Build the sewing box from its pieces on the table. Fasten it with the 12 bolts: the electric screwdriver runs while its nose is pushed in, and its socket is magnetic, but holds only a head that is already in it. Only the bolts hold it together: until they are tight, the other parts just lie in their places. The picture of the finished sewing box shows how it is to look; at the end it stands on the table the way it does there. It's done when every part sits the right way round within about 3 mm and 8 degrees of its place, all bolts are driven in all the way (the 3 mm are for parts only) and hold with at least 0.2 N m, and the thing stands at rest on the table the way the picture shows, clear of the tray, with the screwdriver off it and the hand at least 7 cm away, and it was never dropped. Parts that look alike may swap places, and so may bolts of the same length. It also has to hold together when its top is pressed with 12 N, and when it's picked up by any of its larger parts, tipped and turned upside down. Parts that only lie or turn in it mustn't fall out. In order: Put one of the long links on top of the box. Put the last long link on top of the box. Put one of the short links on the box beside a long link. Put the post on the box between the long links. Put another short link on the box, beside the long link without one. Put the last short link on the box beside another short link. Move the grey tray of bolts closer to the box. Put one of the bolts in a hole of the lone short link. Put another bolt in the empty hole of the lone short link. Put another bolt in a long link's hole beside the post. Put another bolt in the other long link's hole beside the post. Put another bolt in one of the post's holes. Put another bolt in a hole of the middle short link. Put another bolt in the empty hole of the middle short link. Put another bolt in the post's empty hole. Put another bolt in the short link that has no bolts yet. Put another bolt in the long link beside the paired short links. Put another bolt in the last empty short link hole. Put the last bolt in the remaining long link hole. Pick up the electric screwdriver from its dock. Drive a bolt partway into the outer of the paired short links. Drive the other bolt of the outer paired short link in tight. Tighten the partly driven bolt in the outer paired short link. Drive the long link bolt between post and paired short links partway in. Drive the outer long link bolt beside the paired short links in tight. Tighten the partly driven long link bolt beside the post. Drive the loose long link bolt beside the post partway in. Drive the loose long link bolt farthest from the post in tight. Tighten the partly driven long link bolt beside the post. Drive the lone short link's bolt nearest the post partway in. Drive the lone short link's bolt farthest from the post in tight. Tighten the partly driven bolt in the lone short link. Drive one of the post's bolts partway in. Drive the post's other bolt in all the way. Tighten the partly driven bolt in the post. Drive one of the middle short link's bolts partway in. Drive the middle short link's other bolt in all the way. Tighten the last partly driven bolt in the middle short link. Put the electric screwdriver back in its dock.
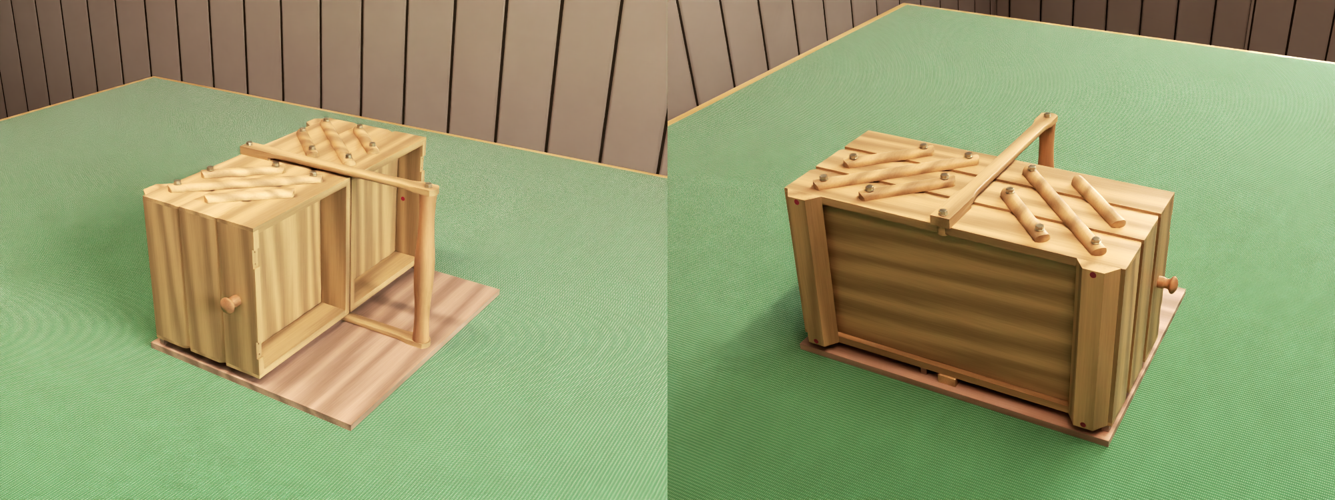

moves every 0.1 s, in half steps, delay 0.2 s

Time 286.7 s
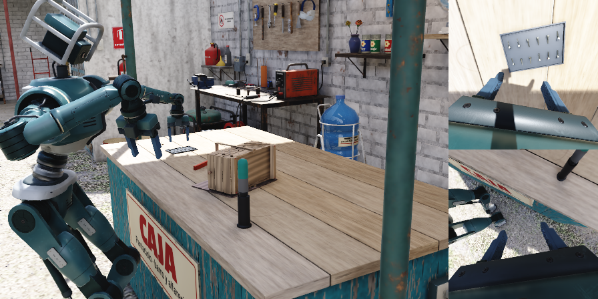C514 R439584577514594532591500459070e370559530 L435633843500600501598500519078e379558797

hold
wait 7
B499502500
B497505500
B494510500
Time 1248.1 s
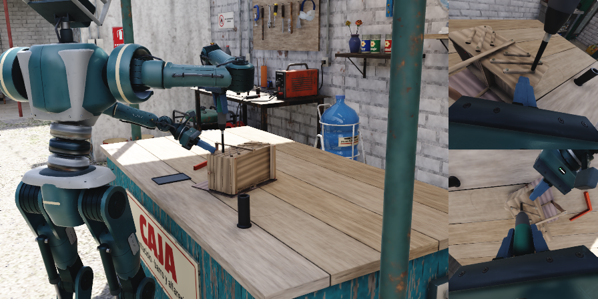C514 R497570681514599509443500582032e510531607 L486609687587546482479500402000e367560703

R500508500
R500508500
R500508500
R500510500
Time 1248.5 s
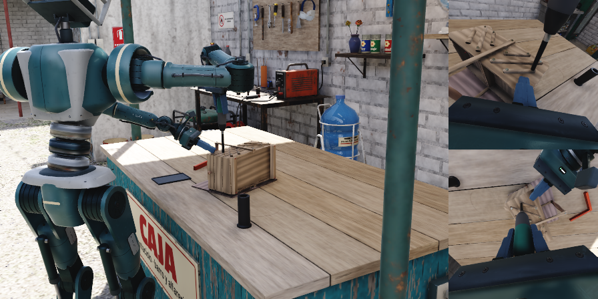C514 R497571681513599509443500582032e510532606 L486609687587546482479500402000e367560703

R502510499
R502512499
R502512499
hold
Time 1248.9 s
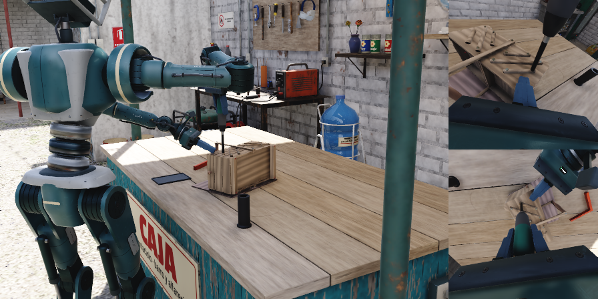C514 R497571681513599510442500582032e510532606 L486609687587546482479500402000e367560703

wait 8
R500510500
hold
hold
hold
hold
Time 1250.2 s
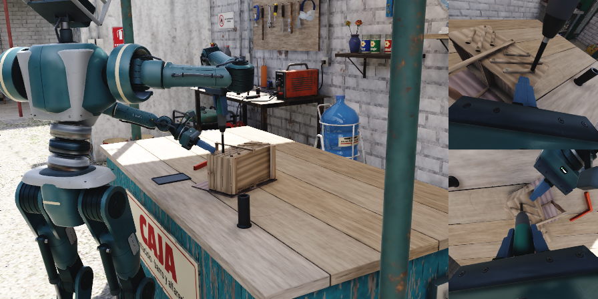C514 R497572681513599510443500582032e510532606 L486609687587546482479500402000e367560703

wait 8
R500506500
R500498500
R500496500
hold
R500506500
R500510500
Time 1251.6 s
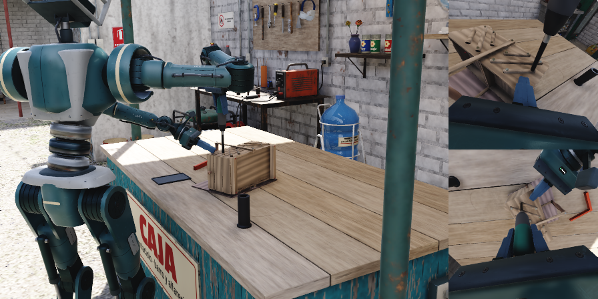C514 R497571681513599509443500582032e510532606 L486609687587546482479500402000e367560703

R500514500
R500516500
R500514500
hold
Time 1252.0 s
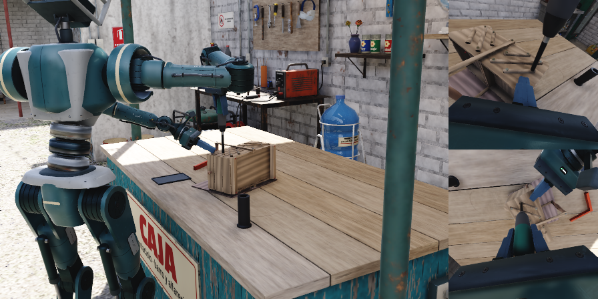C514 R497572681513599510442500582032e510532606 L486609687587546482479500402000e367560703

hold
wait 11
R501488502
R501460502
R501456502
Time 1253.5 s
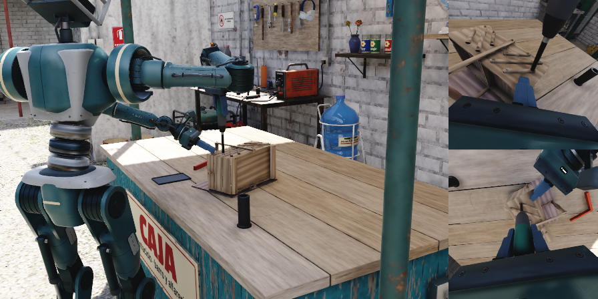C514 R497572681514599509443500582032e510532607 L486609687587546482479500402000e367560703

R500464500
R500470500
R500466500
R500468500
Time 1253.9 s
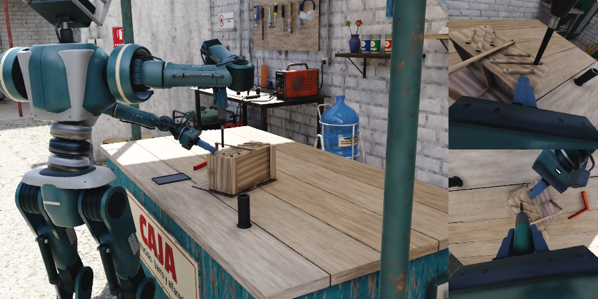C514 R497564681513599509443500582032e510530608 L486609687587546482479500402000e367560703

R499478498
R499488498
hold
hold
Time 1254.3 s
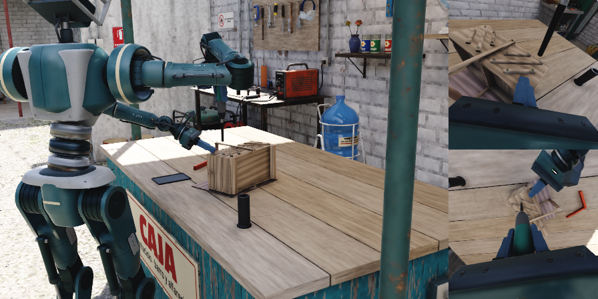C514 R497559681513599509443500582032e510529609 L486609687587546482479500402000e367560703

hold
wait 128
R502498499500502500500 L500498500
R505500493500508500500 L498488501
R510502484500516500500 L493474504501500502514
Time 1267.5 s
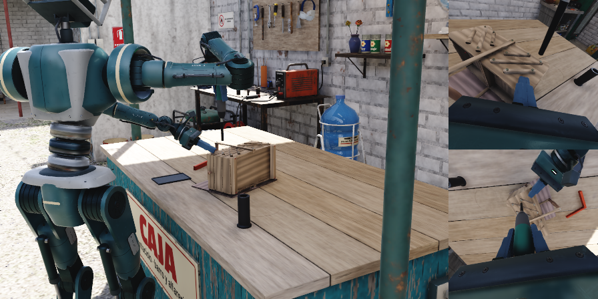C514 R497559681513599509443500582032e510529609 L486609687587546482479500402000e367560703

R516504473500526500500 L475460508501500504506
R518506466500534500500 L454460517501498507508
R521506463500538500500 L430472524502498509500
R521506463500538500500 L415482527501496510505
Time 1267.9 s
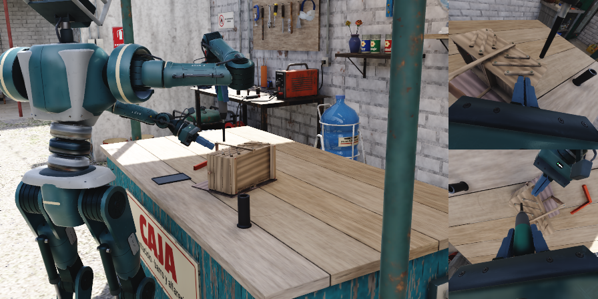C514 R499560677514599507456500590032e510529604 L483603689586548482479500402003e363554709

R522506462500538500500 L407486528501496513500
R521506460500538500500 L406488526501498513505
R521506460499538498500 L406488529503498513500e420470533
R520506462499538498500 L405490528502496514504
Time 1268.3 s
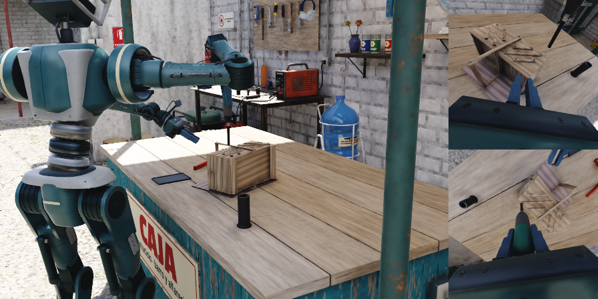C514 R503561668516599503482500598032e509528597 L465600695582555485482500402015e346551717

R521508460500538500500 L405490528502496514500
R521508458500538500500 L405490528501498513505e421464519
R521508458500538500500 L405490528501498513500
R521506458500538500500 L405492528501498513504
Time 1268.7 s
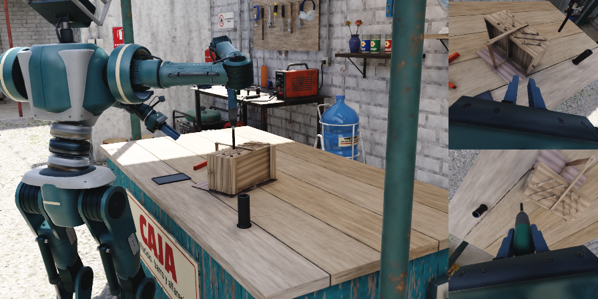C514 R507563660516599499510500600032e508527589 L445597701577563489485501401024e329545722

R522504455500538500500 L405490528502498514500e422458502
R520506453500538500500 L403490526502496514505
R520506453500538500500 L403488526501496513500
R517506453499538498500 L403492529499498514504e422464483
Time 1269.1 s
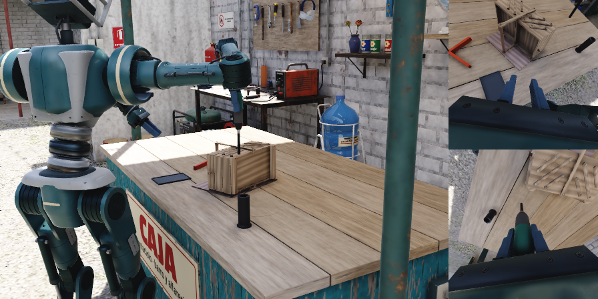C514 R511565650515599494537500593032e505525581 L425595707571570491487501401033e312537723

R516506451499538498500e481490460 L409490532502498514500
R516506449500538500500 L411490535502496514505e431468478
R514508446500538500500 L410494536499496514500
R511502448500538500500 L408486540501496513504
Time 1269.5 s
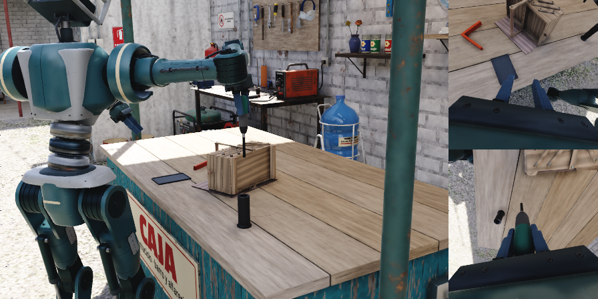C514 R515567640513599490561500579032e501523572 L405593713564576494490501401042e296531719

R506506447500538500500e476490460 L405490537501498513500
R502506445500538500500 L405488537501498513505
R500506445500538500500 L405490535500496516500
R494506444498538501500 L403492532500496516504
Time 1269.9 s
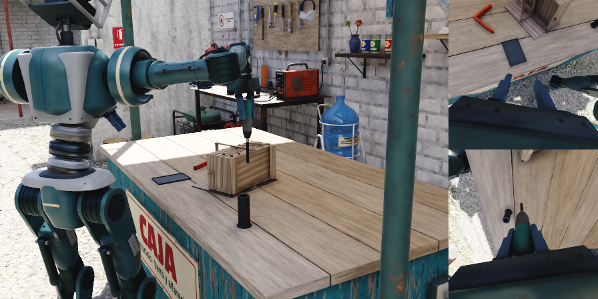C514 R516568629510599487581500559032e496521563 L386590722557582496493501400051e281527711

R488506444500538500500 L405490528501496513500
R484508445499538498500e463494458 L403490523501496513505e448490450
R483508444499538498500 L402488522501496513500
R483508444500538500500 L404488520499496514504
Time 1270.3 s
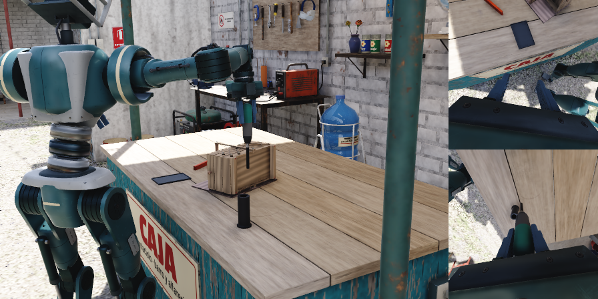C514 R514570617506599485594500535032e488518555 L366588728549587498496500400060e269526701

R483508441500538500500 L406488521499496514500
R483510444500536500500 L411486519501496513504
R485516449498534501500e460498469 L415488518501498513500
R490522461500528500500 L428492518501498510500e481498469
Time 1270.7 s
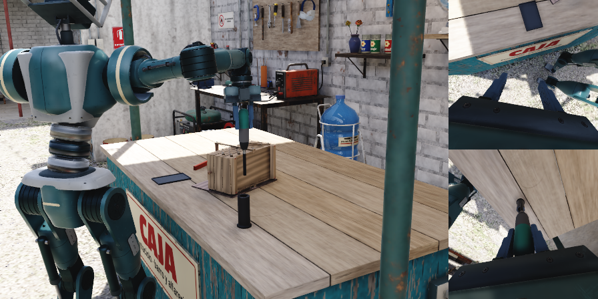C514 R510573605502599483600499507032e479516547 L346585732541591499498500400068e261526691

R494526478500516500500e484502488 L450494512499498508500
R498522491 L470498505
hold
R500500500500500500500 L497500503500500500504
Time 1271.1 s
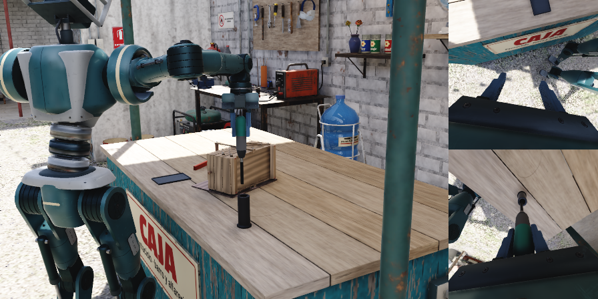C514 R508578599499599483600500491032e475516544 L333584735535594500500500400069e258526686

hold
L500500500
L500500500500500500497
hold
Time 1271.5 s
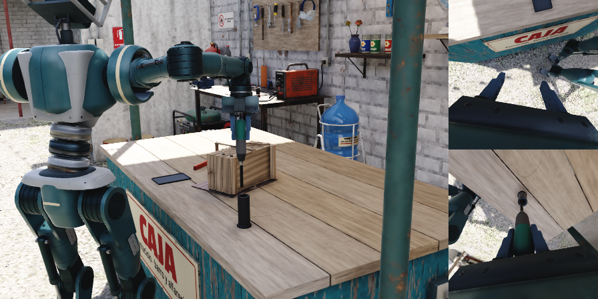C514 R508579599499599483600500491032e474516544 L332584735535594500500500400073e258526686

hold
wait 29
R500500500
R503508500
R504518499
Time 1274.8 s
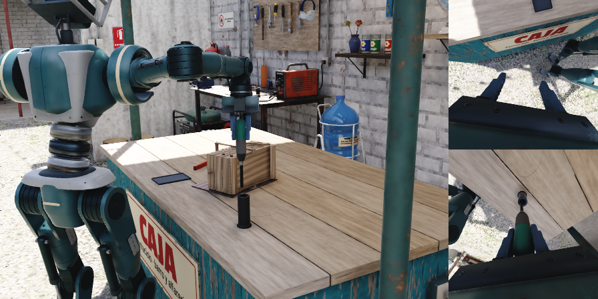C514 R508579599499599483600500491032e475516544 L332584735535594500500500400070e258526686

R506528498
R506538498
R503548497
R500554500e511510506
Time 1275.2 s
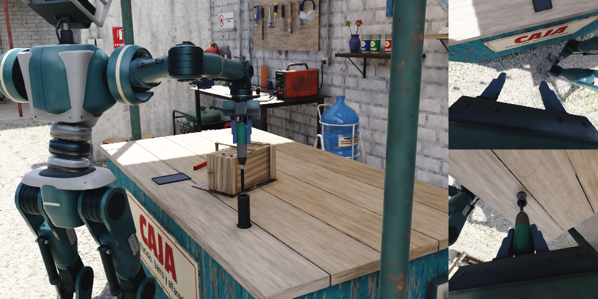C514 R509583598499599483600500491032e476516544 L332584735535594500500500400070e258526686

R500556500
R501554502
R502552499
R502550499
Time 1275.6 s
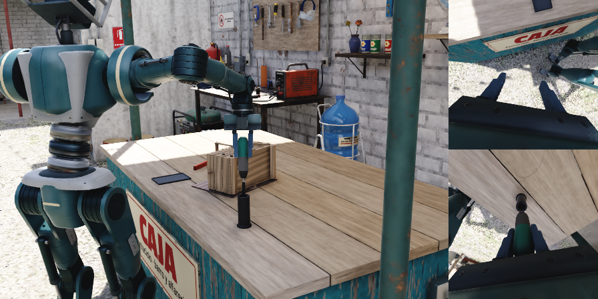C514 R509595598499599483600500491032e479518546 L332584735535594500500500400070e258527686

R500538500
R497524500e508510503
R497516500 Le500496500
R498514501e505504503
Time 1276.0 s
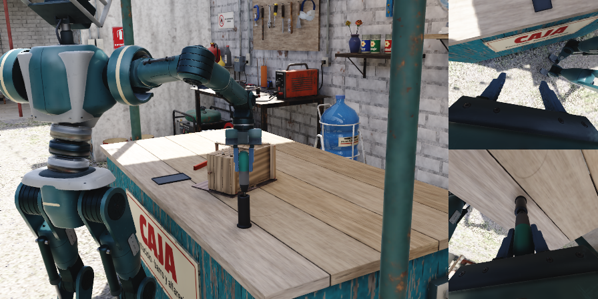C514 R509605598499599483600500491032e481519548 L332584735535594500500500400070e258526686

R498514501 Le499510498
R498512501e507494508 L500498500
R498514501
R500510503
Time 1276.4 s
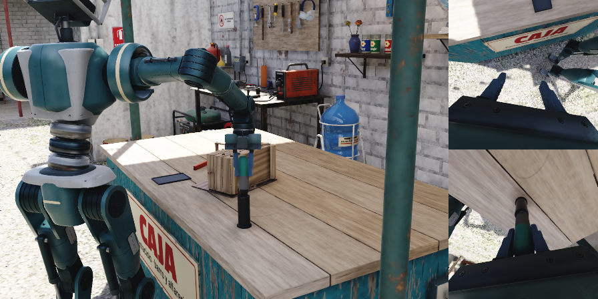C514 R509608598498598483600500491032e482521549 L332584735535594500500500400070e258527686

hold
R503506503
hold
hold
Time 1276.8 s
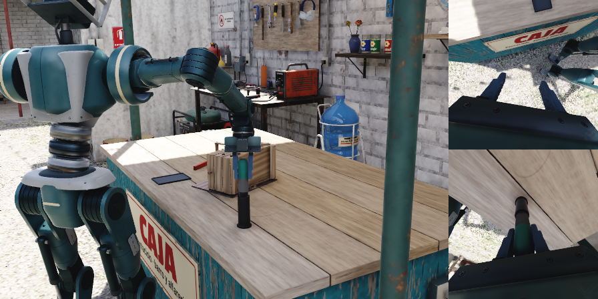C514 R509609598499598482600500491032e483520550 L332584735535594500500500400070e258527686

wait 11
R503504503
R503504503503500500518
hold
R500502500502500499500
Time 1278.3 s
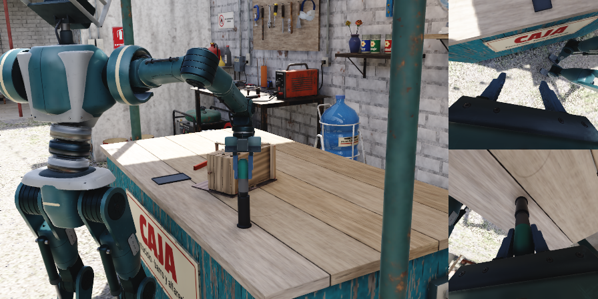C514 R509609598498598482600500491033e483520550 L332584735535594500500500400070e258527686

hold
R499496498
R500486500
R498470501500500500504
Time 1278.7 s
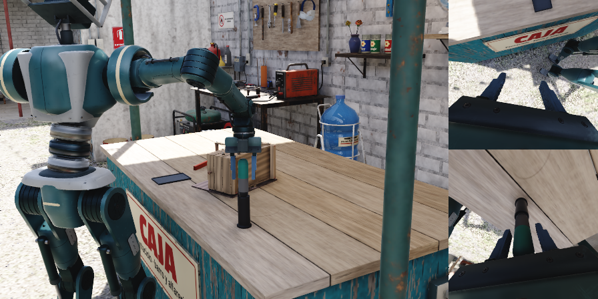C514 R509610598499599483600500491050e483520549 L332584735535594500500500400070e258527686

R498444501
R501424504500500500508e480494483
R503410513
R506408522500500500507
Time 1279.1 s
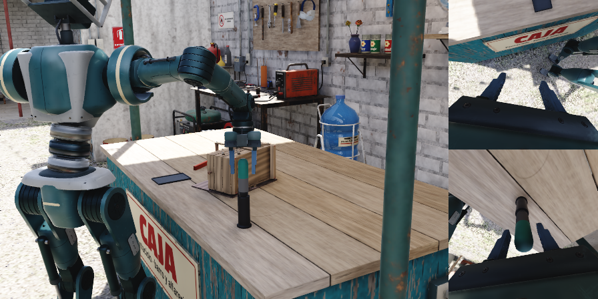C514 R509601598499599483600500491058e479518547 L332584735535594500500500400070e258526686

R505414527e505502506
R502426530
R500448524
R500468516
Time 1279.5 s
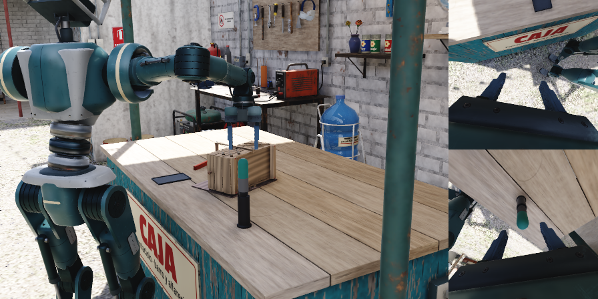C514 R510583603499599483600499491068e480518547 L332584735535594500500500400070e258527686

R501488507
R501496502500500500505
R500500500
hold
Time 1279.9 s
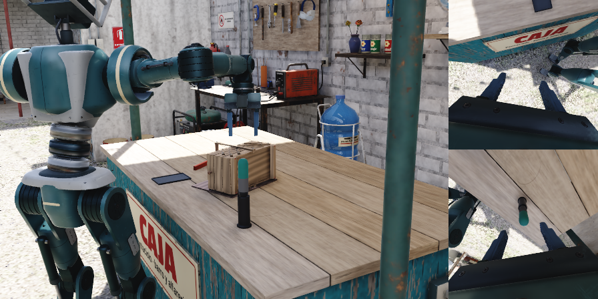C514 R510577606499599483600500491068e481518548 L332584735535594500500500400070e258527686

hold
hold
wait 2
R500500500500500500503
hold
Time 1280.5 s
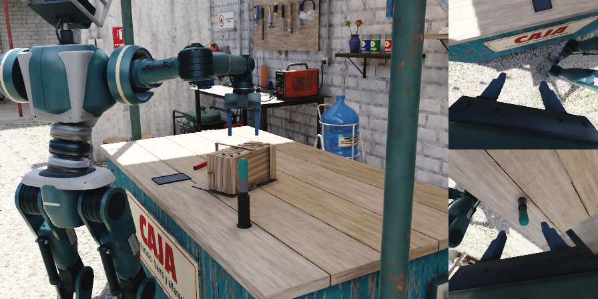C514 R510577606499599483600500491073e481518548 L332584735535594500500500400070e258527686

R500500500500500500495
hold
hold
hold
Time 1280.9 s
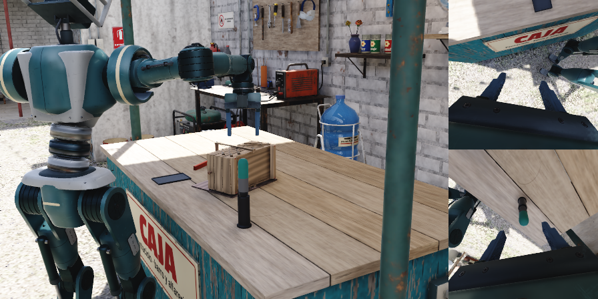C514 R510577606499599483600500491070e481518548 L332584735535594500500500400070e258527686

hold
hold
hold
hold
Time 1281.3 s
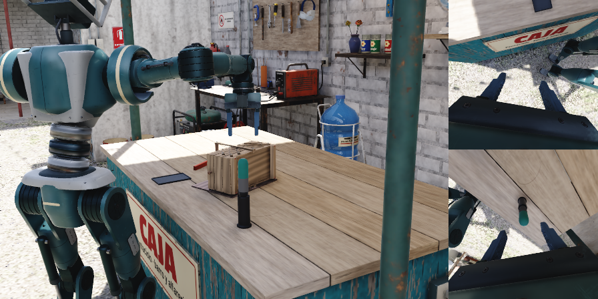C514 R510577606499599483600500491070e481518548 L332584735535594500500500400070e258527686

hold
hold
hold
hold
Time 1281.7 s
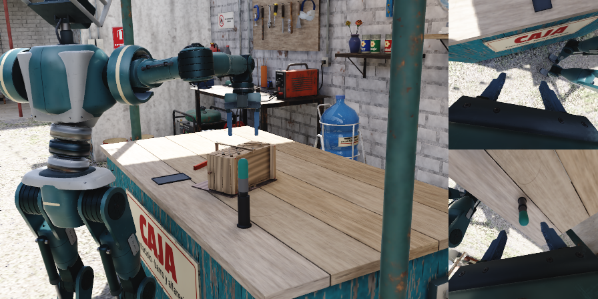C514 R510577606499599483600500491070e481518548 L332584735535594500500500400070e258527686

done
